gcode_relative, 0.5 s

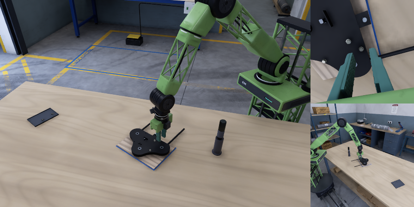R 847 102 48, 1 0 -100, -92 -39 -1, 27. Base. Camera 1259 914 923, -34 -73 -59, -91 42 0

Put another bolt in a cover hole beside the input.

G91 G1 X0.4 Y0.9 Z1.0
M100 (base) 20.3 -15.8 0.0
